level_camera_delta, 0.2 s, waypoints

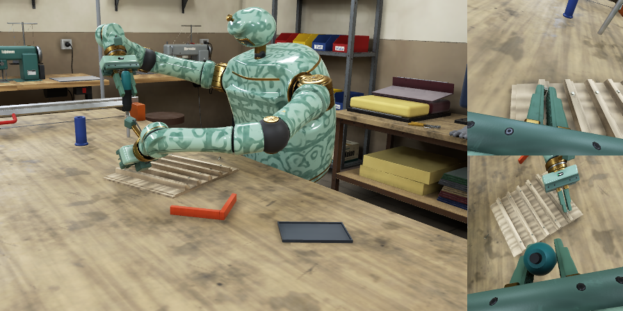R -327 212 1509, 35 80 -49, -81 0 -58, 29. L -304 397 1335, -56 51 65, 76 0 65, 6. Base. Camera 439, 0 26 96, 100 -2 0

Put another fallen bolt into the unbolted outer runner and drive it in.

R500499500501500500472 L500500500500500500494 B500501500
